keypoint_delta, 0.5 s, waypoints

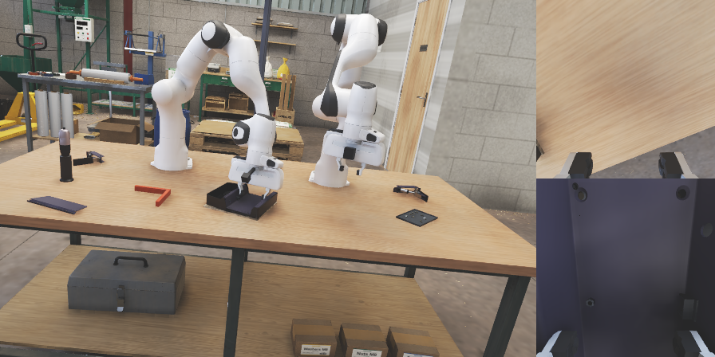R -4 483 1344, -6 98 -17, -93 1 36, 72. L 313 338 1277, 0 100 0, 86 0 -51, 50. Camera 527, 3 30 95, 99 -10 0

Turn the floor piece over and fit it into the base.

R499503495508502512499502515 L500500500496500502504500498
